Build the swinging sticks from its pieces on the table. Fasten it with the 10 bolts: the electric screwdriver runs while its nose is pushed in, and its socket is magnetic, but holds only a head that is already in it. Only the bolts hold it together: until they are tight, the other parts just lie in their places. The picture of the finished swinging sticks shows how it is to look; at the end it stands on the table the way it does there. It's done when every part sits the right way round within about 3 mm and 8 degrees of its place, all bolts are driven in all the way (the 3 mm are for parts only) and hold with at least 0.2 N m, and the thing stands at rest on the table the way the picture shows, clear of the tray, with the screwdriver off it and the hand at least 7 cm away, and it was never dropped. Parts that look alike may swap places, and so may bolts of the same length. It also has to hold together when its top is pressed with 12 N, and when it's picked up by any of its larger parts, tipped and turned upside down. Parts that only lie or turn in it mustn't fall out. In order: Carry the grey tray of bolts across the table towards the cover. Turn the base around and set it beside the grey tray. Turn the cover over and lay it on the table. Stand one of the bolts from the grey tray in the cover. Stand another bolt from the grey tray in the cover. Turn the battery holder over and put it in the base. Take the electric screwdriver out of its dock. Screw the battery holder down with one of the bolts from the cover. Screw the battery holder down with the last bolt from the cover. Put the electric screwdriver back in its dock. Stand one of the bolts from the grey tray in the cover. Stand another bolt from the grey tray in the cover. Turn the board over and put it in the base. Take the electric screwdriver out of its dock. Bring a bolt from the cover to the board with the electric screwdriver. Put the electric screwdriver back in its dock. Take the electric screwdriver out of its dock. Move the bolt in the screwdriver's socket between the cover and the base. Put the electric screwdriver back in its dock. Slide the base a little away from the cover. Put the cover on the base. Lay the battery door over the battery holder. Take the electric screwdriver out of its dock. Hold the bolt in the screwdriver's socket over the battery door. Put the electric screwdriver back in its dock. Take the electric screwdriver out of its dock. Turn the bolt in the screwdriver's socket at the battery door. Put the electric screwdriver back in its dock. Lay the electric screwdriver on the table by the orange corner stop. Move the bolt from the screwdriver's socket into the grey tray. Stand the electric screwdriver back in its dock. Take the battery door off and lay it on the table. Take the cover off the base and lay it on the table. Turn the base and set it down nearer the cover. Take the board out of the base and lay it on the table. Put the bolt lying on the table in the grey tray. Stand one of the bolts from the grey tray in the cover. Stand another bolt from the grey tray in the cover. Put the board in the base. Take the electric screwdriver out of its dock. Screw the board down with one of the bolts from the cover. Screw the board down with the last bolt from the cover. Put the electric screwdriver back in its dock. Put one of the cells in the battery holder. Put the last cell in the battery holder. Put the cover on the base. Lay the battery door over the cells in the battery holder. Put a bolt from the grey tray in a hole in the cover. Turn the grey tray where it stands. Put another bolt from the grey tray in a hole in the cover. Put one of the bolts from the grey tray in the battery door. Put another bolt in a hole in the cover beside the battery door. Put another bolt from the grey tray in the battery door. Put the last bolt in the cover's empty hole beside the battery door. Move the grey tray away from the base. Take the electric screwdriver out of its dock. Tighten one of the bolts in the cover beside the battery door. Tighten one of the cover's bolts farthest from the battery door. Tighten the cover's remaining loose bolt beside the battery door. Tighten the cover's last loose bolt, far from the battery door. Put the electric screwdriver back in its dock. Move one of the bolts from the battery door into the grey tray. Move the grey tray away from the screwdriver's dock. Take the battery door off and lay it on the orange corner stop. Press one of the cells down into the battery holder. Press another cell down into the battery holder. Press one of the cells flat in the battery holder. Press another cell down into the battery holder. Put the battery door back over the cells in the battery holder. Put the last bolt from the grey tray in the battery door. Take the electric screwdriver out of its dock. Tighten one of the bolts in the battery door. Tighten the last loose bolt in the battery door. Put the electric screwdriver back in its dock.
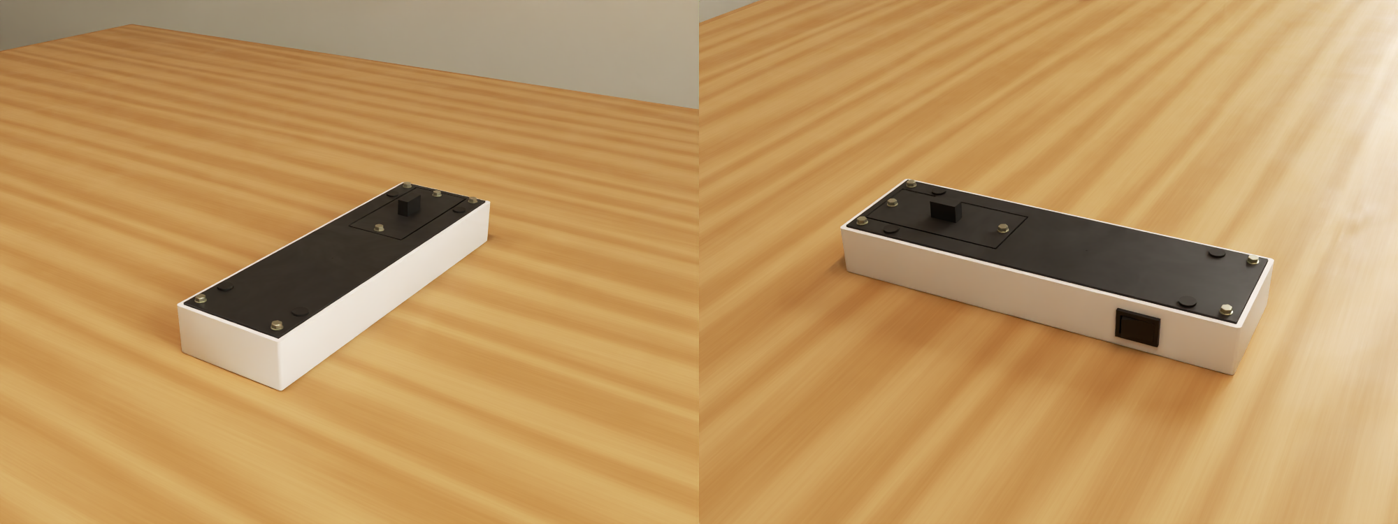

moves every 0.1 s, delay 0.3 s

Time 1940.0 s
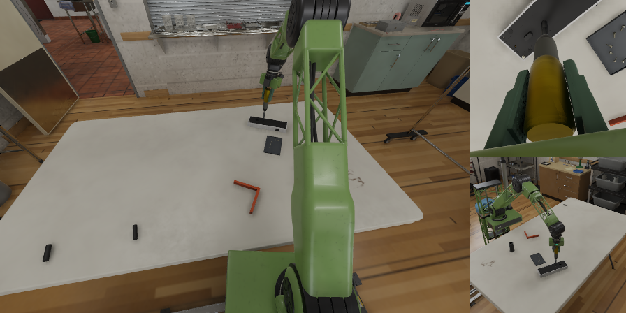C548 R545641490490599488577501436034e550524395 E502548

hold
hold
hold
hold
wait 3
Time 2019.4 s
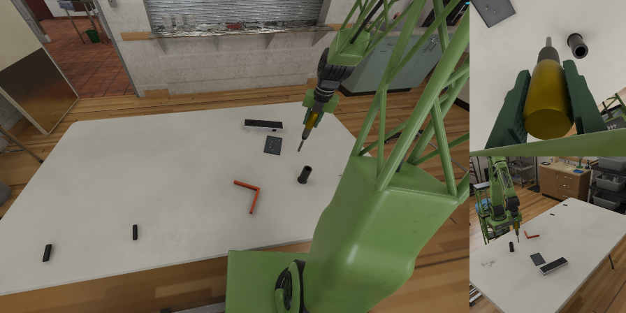C548 R578617399499600502592502460034e561471319 E502548

R507504479
R504513490500499499500
R501517497
R500516499
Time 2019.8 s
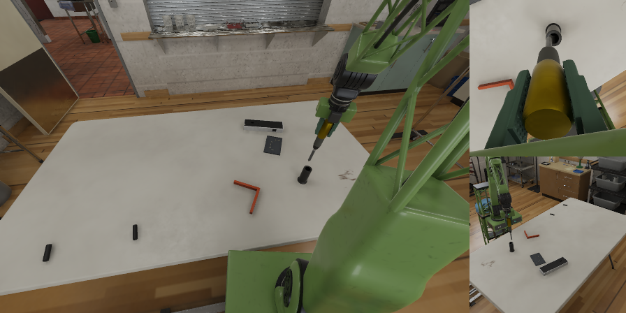C548 R584615383501600504595501469034e561467304 E502548

R501511499
R501504499
hold
hold
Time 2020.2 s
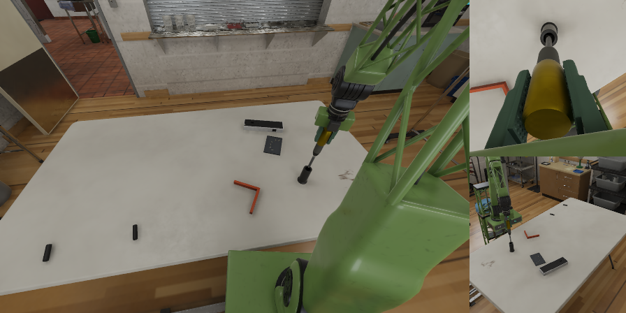C548 R585623381501600504595500470034e563468308 E502548

hold
hold
hold
hold
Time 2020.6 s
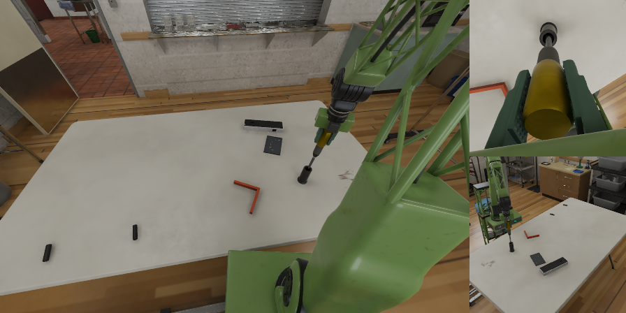C548 R585623381501600504595500469034e563468309 E502548

hold
hold
hold
hold
hold
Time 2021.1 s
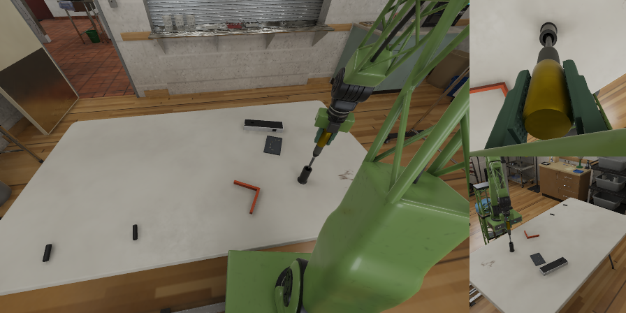C548 R585623381501600504595500469034e563468309 E502548

hold
hold
hold
hold
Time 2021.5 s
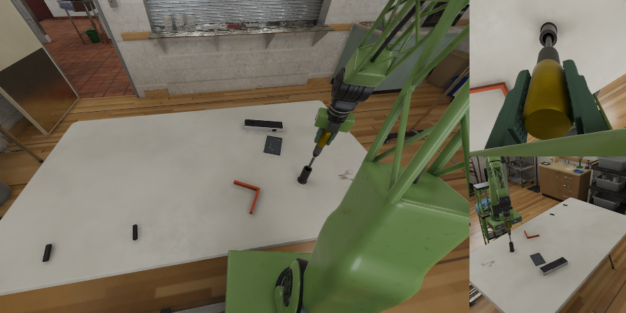C548 R585623381501600504595500469034e563468309 E502548

hold
hold
hold
hold
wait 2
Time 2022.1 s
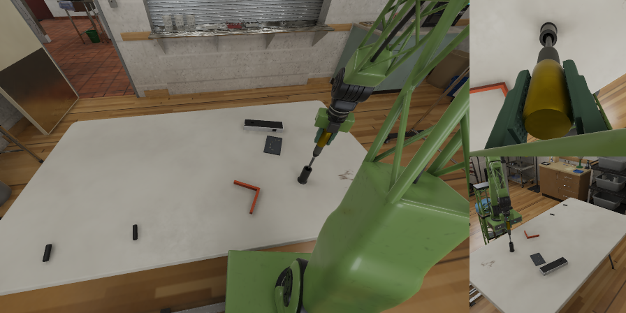C548 R585623381501600504595500469034e563468309 E502548

hold
hold
hold
hold
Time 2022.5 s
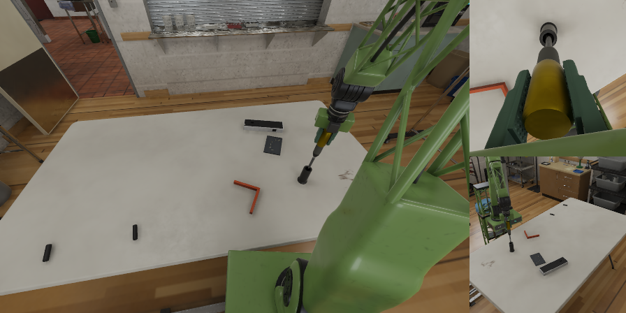C548 R585623381501600504595500469034e563468309 E502548

hold
hold
hold
hold
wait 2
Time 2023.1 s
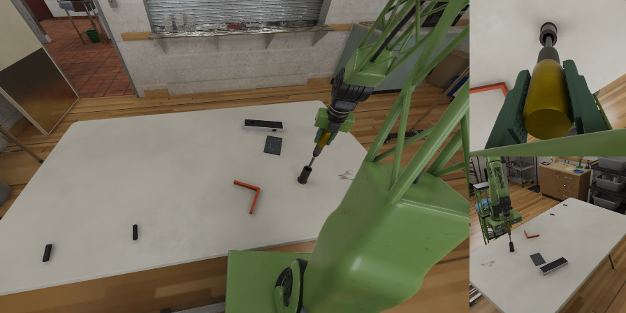C548 R585623381501600504595500469034e563468309 E502548

hold
hold
hold
hold
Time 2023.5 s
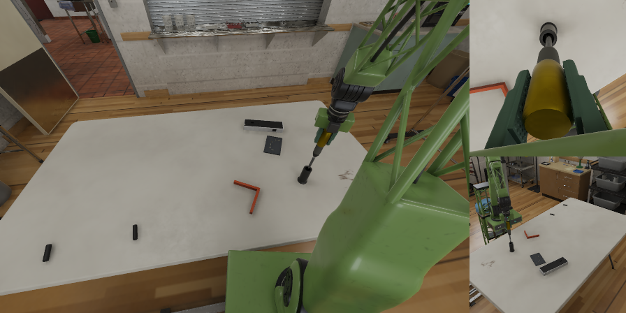C548 R585623381501600504595500469034e563468309 E502548

hold
hold
hold
hold
hold
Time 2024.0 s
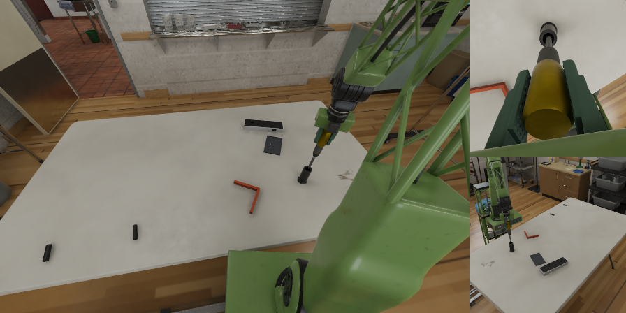C548 R585623381501600504595500469034e563468309 E502548

hold
hold
hold
hold
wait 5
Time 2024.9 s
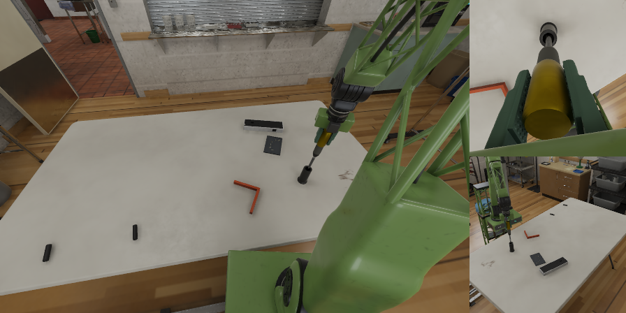C548 R585623381501600504595500469034e563468309 E502548

hold
hold
hold
hold
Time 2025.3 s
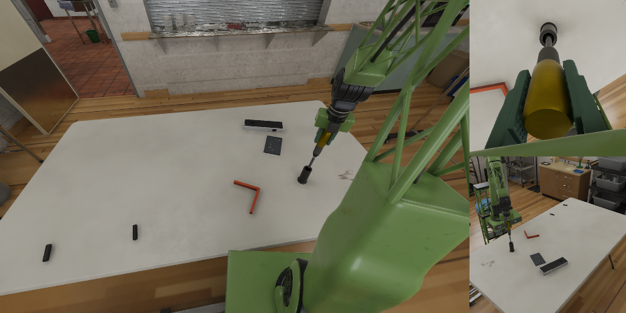C548 R585623381501600504595500469034e563468309 E502548

hold
hold
hold
hold
hold
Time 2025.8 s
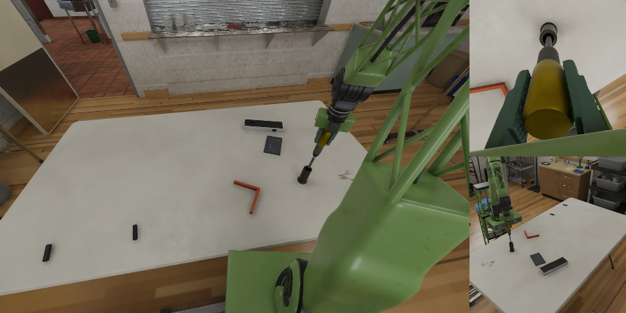C548 R585623381501600504595500469034e563468309 E502548

hold
hold
hold
hold
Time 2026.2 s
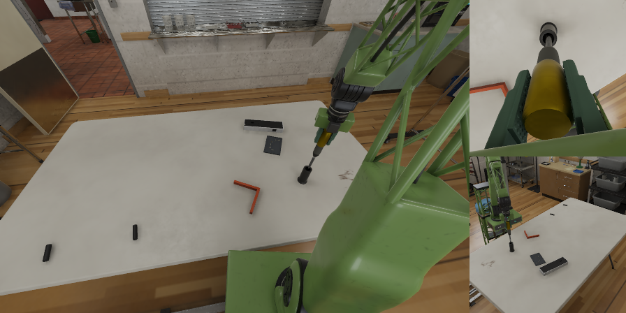C548 R585623381501600504595500469034e563468309 E502548

hold
hold
hold
hold
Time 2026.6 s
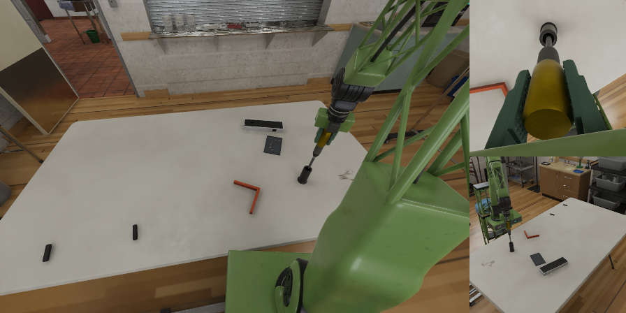C548 R585623381501600504595500469034e563468309 E502548

hold
hold
hold
hold
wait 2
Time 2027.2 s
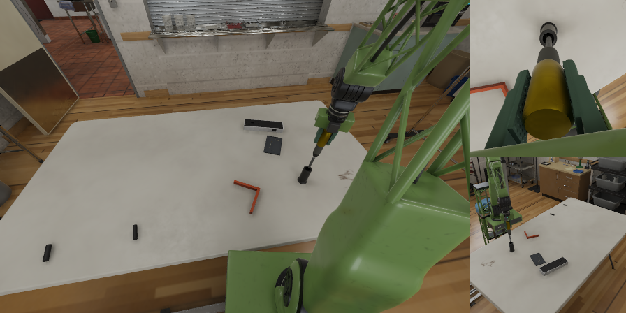C548 R585623381501600504595500469034e563468309 E502548

hold
hold
hold
hold
hold
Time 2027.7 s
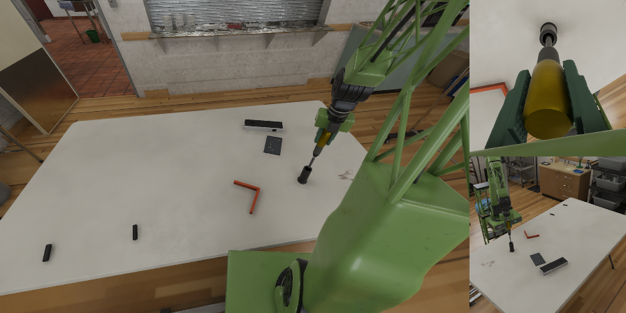C548 R585623381501600504595500469034e563468309 E502548

hold
hold
hold
hold
hold
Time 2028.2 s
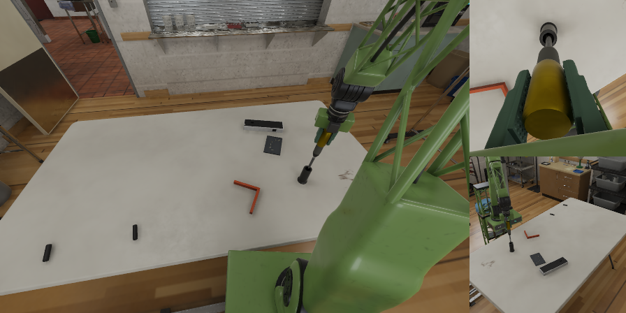C548 R585623381501600504595500469034e563468309 E502548

hold
hold
hold
hold
hold
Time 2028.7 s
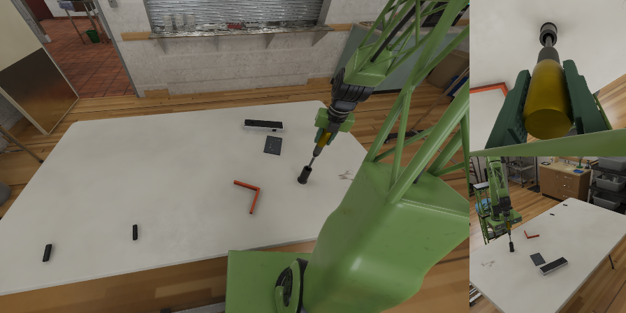C548 R585623381501600504595500469034e563468309 E502548

hold
hold
hold
hold
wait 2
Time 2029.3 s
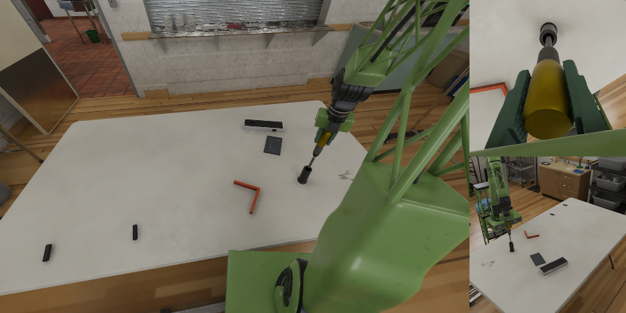C548 R585623381501600504595500469034e563468309 E502548

hold
hold
hold
hold
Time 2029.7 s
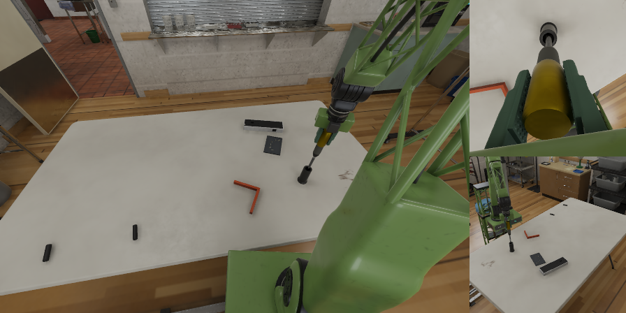C548 R585623381501600504595500469034e563468309 E502548

hold
hold
hold
hold
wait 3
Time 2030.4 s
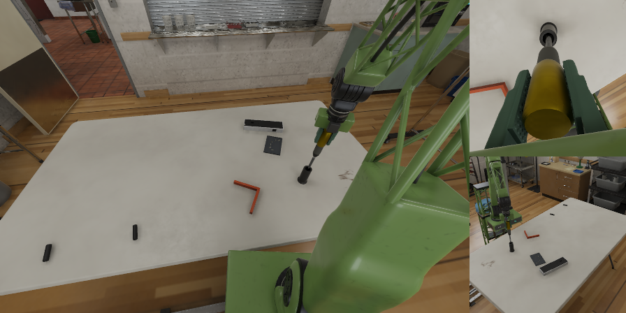C548 R585623381501600504595500469034e563468309 E502548

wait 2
R500504500
R500512500
R500520501
R500526500
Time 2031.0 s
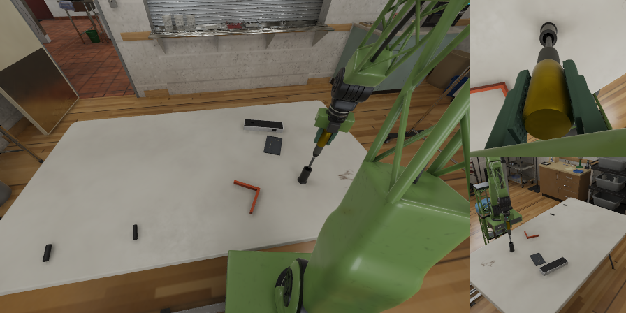C548 R585623381501600504595500469034e563468309 E502548

R500528500499499500500
R500528501
R500524501
R500517500
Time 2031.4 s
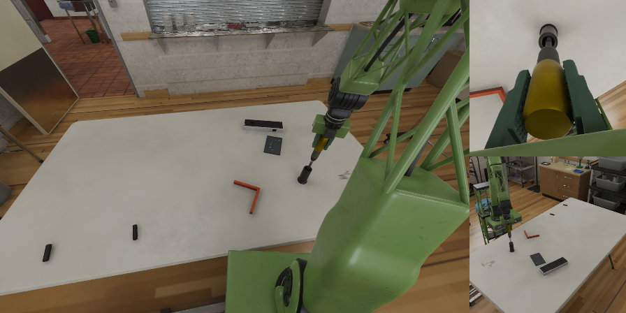C548 R585632381502600504595500469034e566471317 E502548

R499510500
R500505500
hold
R500500499
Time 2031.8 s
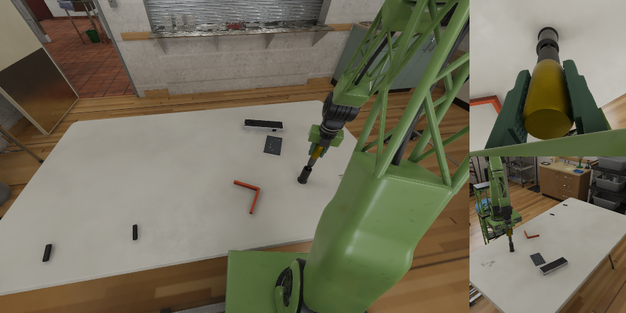C548 R585643381502600503595499470034e569475328 E502548

hold
hold
hold
hold
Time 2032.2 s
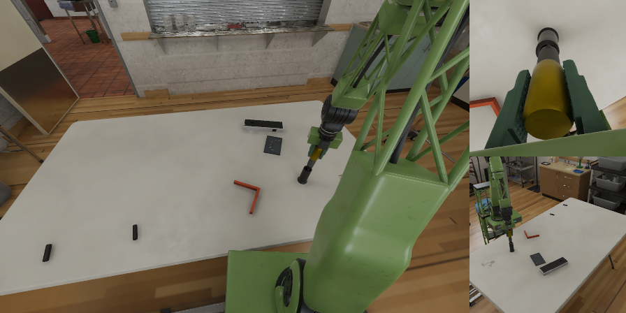C548 R585644381502600503595499470034e570476330 E502548

hold
R500500500
R500503500
R500505500
R500505500
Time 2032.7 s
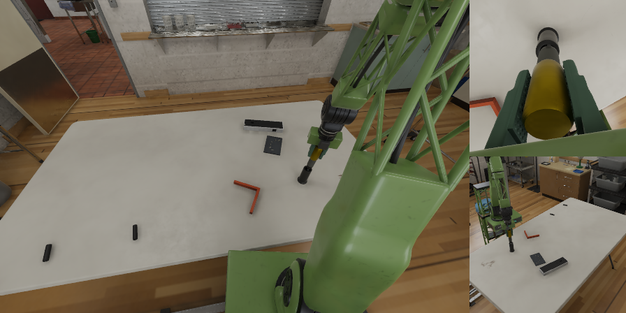C548 R585644381502600503595499470034e569476330 E502548

R500504500
R500504500
R500499500500500500500
hold
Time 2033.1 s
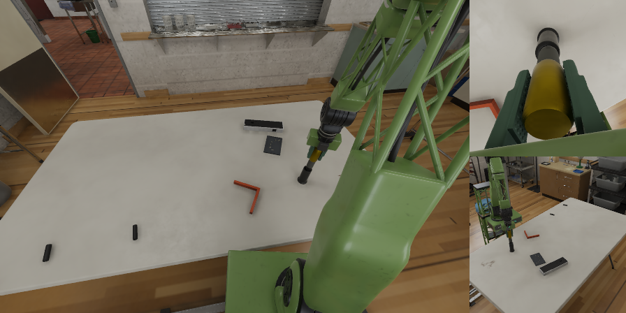C548 R585647381501600503595500470034e570477332 E502548

hold
hold
hold
hold
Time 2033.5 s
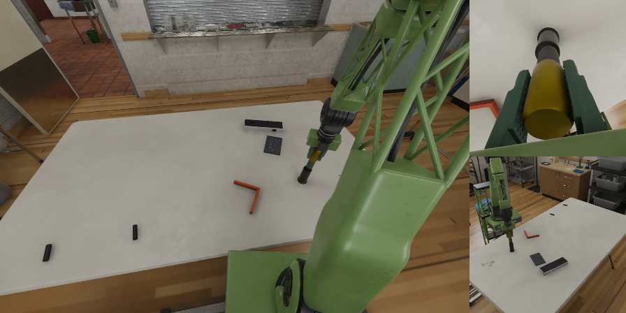C548 R585647381501600503595500470034e570478332 E502548

hold
hold
hold
hold
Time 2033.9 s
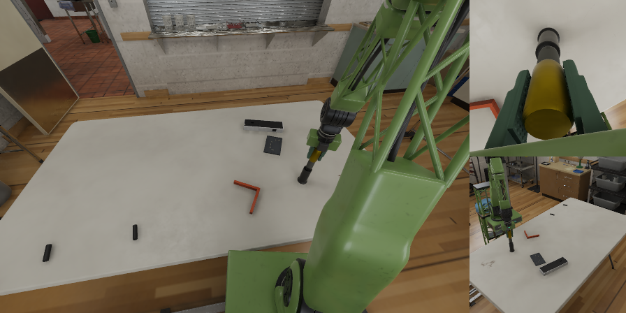C548 R585647381501600503595500470034e570478332 E502548

R500500500500500500522
hold
hold
hold
hold
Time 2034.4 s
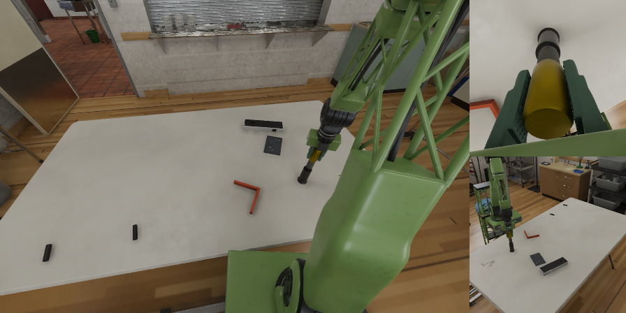C548 R585647381501600503595500470040e570478333 E502548

hold
R500495500
R500484500
R500471500
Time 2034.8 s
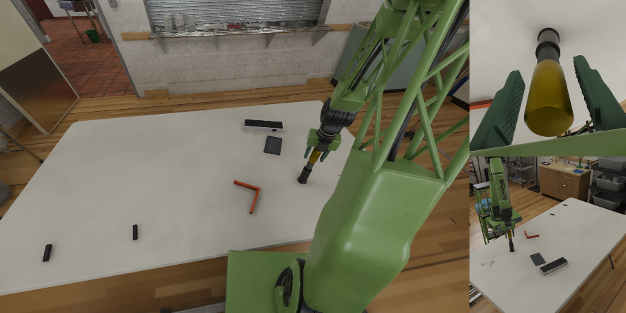C548 R585647381501600503595500470056e570478332 E502548

R500460498
R500456496499498500500
R500460493496495500500
R500470490493491501500
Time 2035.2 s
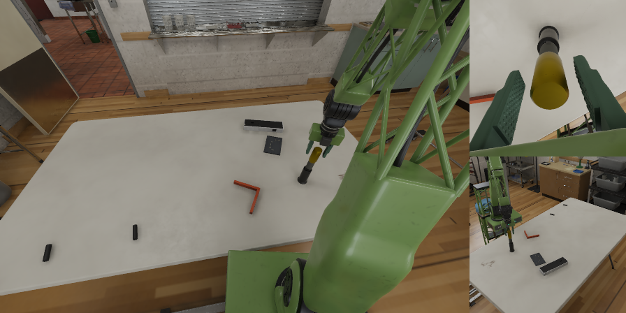C548 R585638381501600503595500470056e568474325 E502548

R499482487490487502500
R499490487490486502504
R500495491492489502500
R500497494495493501500
